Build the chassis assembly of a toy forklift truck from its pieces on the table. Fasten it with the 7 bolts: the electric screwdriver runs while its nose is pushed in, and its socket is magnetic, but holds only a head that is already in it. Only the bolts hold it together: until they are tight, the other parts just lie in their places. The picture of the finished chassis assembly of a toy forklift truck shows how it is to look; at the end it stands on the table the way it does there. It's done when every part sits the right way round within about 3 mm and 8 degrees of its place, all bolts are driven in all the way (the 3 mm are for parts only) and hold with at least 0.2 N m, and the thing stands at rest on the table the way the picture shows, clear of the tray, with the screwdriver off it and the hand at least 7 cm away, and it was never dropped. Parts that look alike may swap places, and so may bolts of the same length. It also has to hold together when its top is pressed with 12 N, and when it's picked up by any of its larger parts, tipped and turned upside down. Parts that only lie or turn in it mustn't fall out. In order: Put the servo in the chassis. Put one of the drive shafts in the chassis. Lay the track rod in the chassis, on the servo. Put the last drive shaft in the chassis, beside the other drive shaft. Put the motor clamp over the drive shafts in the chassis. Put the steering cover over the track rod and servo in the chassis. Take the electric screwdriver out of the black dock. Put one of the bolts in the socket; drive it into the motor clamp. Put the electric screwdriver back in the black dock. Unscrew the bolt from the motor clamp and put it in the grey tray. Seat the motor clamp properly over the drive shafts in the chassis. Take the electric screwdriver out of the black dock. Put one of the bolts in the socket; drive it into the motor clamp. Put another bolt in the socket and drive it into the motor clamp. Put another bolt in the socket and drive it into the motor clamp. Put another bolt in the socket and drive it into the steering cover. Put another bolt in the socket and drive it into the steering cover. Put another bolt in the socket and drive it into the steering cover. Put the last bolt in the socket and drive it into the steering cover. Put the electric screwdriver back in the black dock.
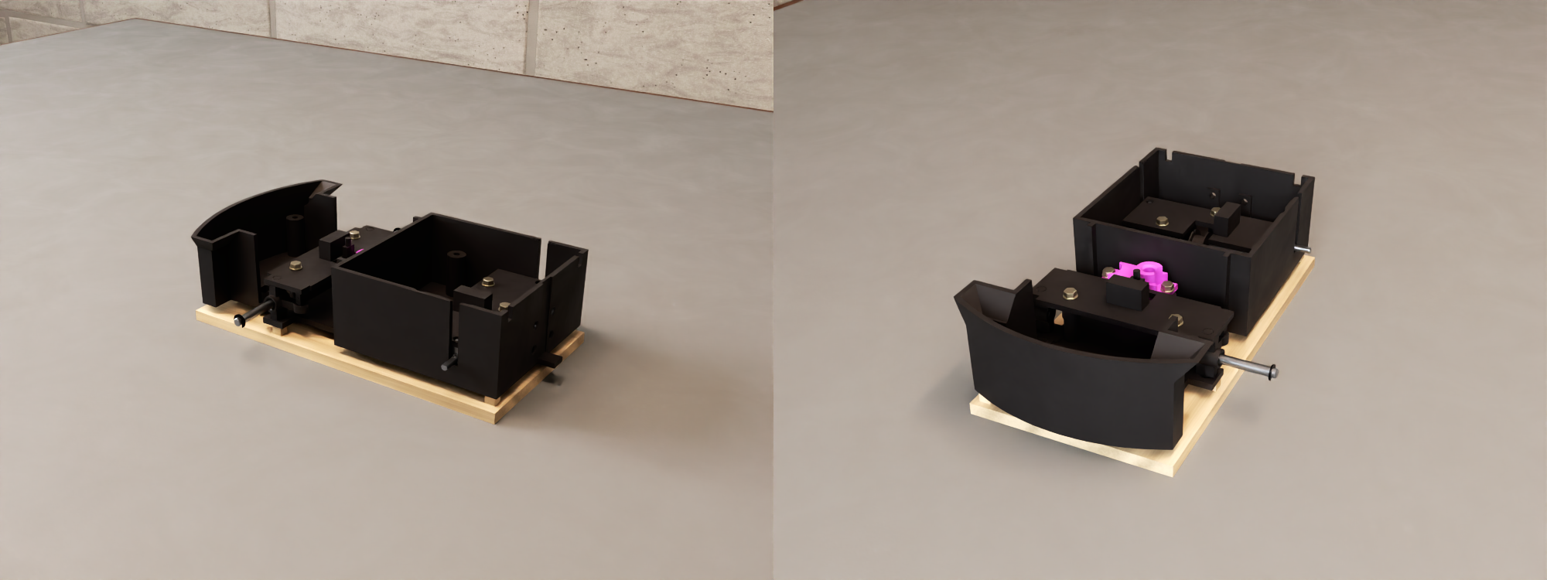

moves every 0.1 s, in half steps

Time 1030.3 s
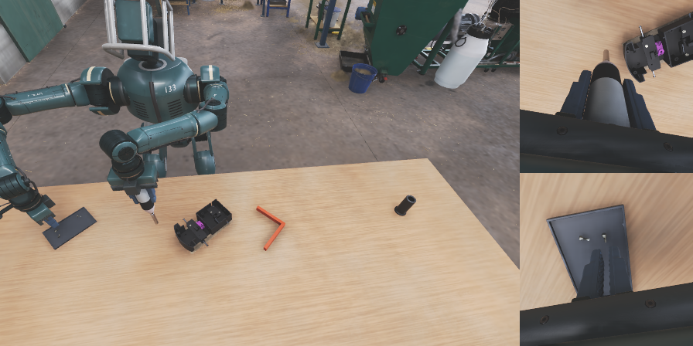C549 R325708357500600500419500559008e284631417 L419658353500600500599500515037e464621411

hold
hold
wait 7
R498508501500502500500
R498522501500504500500
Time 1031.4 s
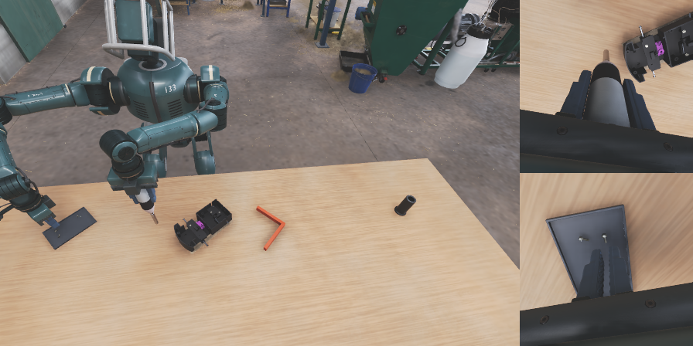C549 R325709357500600500419500559008e284632416 L419658353500600500599500515037e464621411

R499530503500504500500
R501532502500504500500
R501528502500504500500
R500520500
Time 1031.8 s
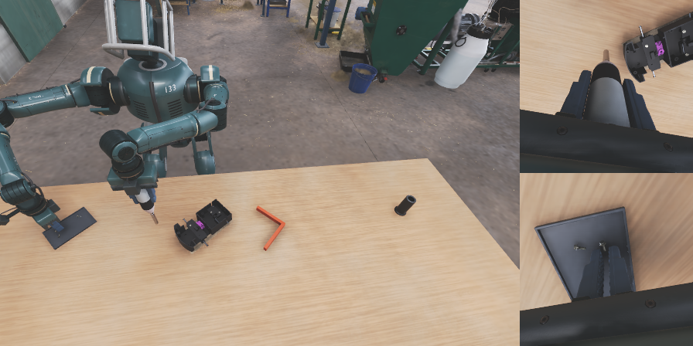C549 R325716357500600500421500561008e285634415 L419658353500600500599500515037e464621411

R500512500
hold
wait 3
R500502500500500500491
hold
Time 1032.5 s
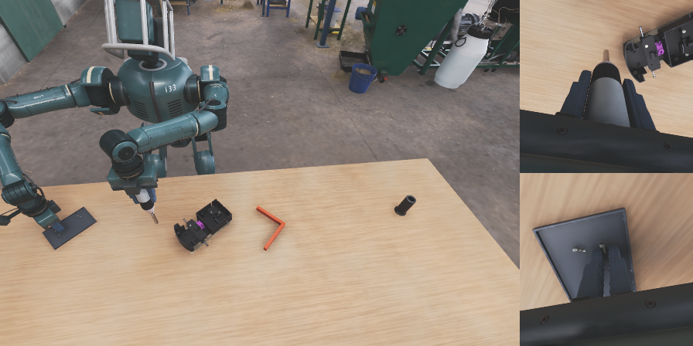C549 R325716357500600500421500562003e285634415 L419658353500600500599500515037e464621411

hold
hold
hold
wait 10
R498496501
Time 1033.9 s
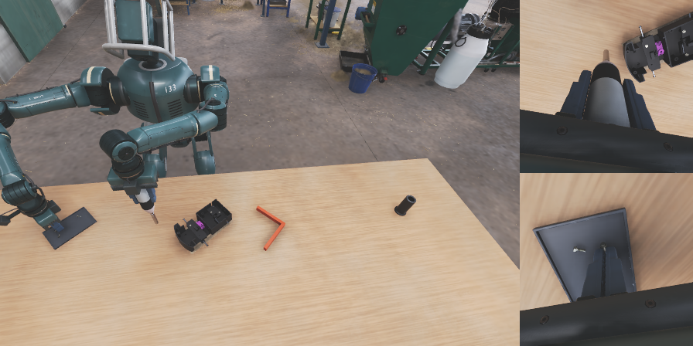C549 R325716357500600500421500562001e285634415 L419658353500600500599500515037e464621411

R498488501
R500480500
R502480499500498500500
R500488500500478500500
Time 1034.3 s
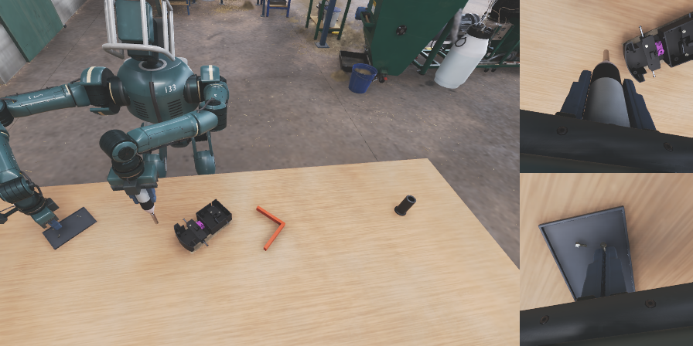C549 R325713357500600500421500561001e284633416 L419658353500600500599500515037e464621411

R500494500500452500500e501494502
R500498500500428500500
R502500499500410500500
R500500500500402500500
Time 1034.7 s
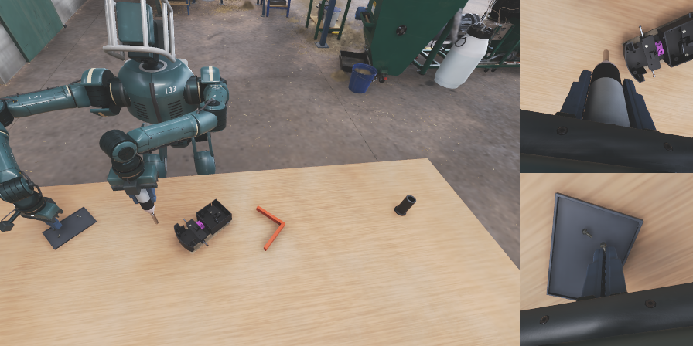C549 R325712357500600500401500516001e284633416 L419658353500600500599500515037e464621411

R500500500500400500500e498500501
R500500500500400500500
R500500500499400498500
R500502500500402500500
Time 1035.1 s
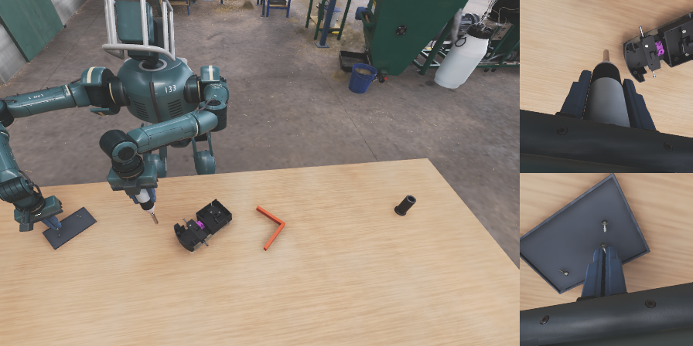C549 R325712357501600500423500437001e284634416 L419658353500600500599500515037e464621411

R500500500500402500500e502498499
R500498500500416500500
R502498499500432500500
R516498501501458493500
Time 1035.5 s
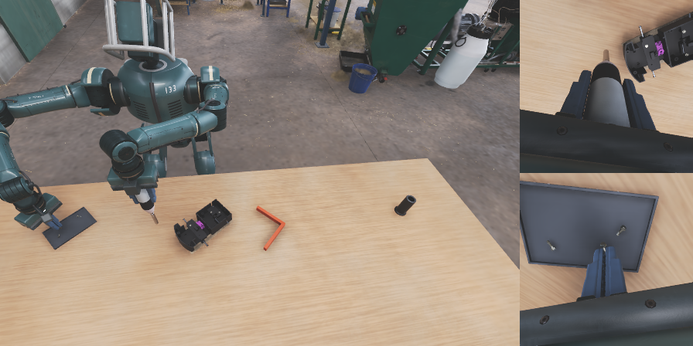C549 R325712357501600500469500405001e284634416 L419658353500600500599500515037e464621411

R533496499504480487500
R554494499507488478500
R571492497508488471500
R577492496507486469500
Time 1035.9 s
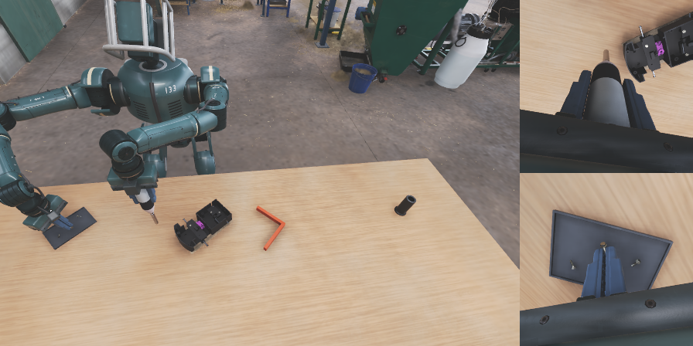C549 R336711357516599505479508403001e286635413 L419658353500600500599500515037e464621411

R579492495506486468500
R577490496508486467500
R574488495506486468500e523512479
R577486496505486466500 Le501496502
